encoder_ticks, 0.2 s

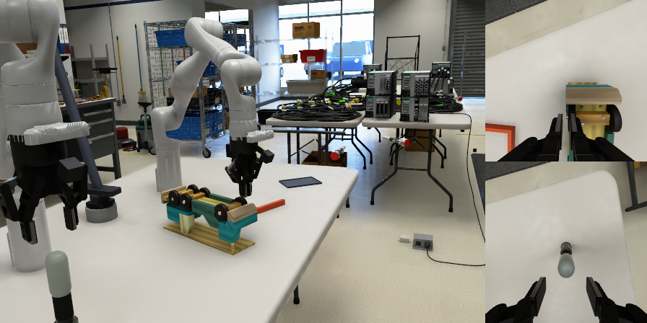R joints -25 25 15 83 -6 73 25, 453 -600 266, -1 0 -100, -26 -97 0, 58. L joints 30 46 -13 66 10 69 -23, 535 -18 158, 0 1 -100, -34 -94 0, 10. Camera 989 -1062 509, -39 89 -24, 92 39 -4
1764,2333,2213,2989,1981,2883,2330,58,2385,2571,1895,2804,2166,2832,1787,10

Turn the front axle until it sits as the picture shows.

1764,2333,2213,2989,1981,2883,2330,58,2385,2566,1895,2824,2167,2814,1784,10
